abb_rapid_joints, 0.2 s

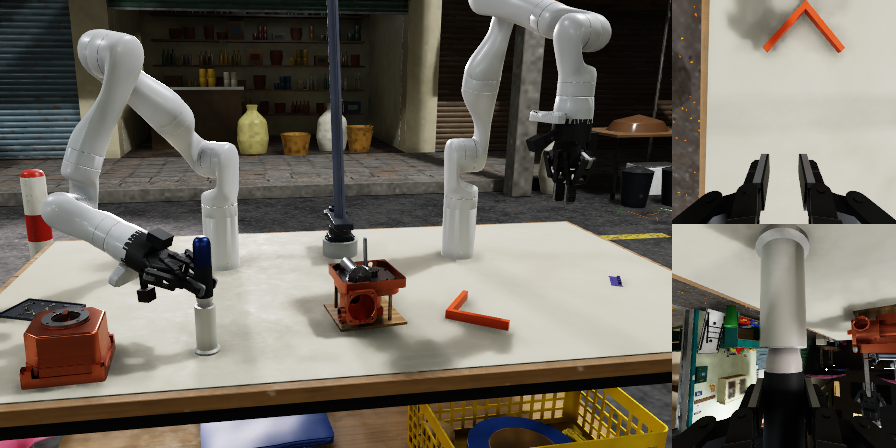R joints -31 53 11 108 -79 81 -19, 549 -353 135, 46 81 -35, -87 50 1, 32. L joints 1 19 13 90 -5 71 94, 490 386 273, 0 -1 -100, -99 -15 0, 26. Camera 1592 -265 513, -96 15 -25, 16 99 0
T_ROB_R: MoveAbsJ [-31.4,53.2,10.5,107.7,-78.6,81.0,-18.9], vmax, fine, tool0;
T_ROB_R: g_MoveTo 31.9;
T_ROB_L: MoveAbsJ [1.3,18.9,12.7,90.3,-4.8,71.3,93.6], vmax, fine, tool0;
T_ROB_L: g_MoveTo 26.1;

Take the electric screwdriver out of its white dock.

T_ROB_R: MoveAbsJ [-31.2,49.2,10.8,108.1,-77.5,81.7,-22.2], vmax, fine, tool0;
T_ROB_R: g_MoveTo 0.0;
T_ROB_L: MoveAbsJ [3.3,18.5,12.5,89.7,-6.6,72.8,87.3], vmax, fine, tool0;
T_ROB_L: g_MoveTo 26.3;
